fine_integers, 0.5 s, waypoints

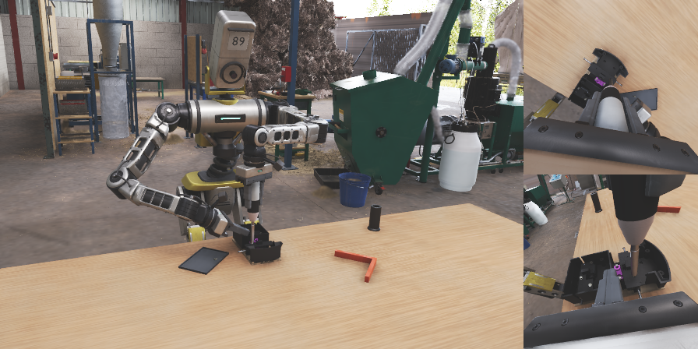R 428 -46 70, 0 88 -47, 100 0 0, 0. L 471 -34 184, 0 0 -100, 41 -91 0, 36. Base. Camera 1658 -474 643, -89 35 -28, 36 93 3
42776,-4551,7032,-15580,-15590,-9350,0,47068,-3385,18393,-30683,-6622,38,3631,0,0,0

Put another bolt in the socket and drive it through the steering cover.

42793,-4570,6948,-15581,-15599,-9356,14,47122,-3366,18030,-30678,-6625,35,2646,0,1,2
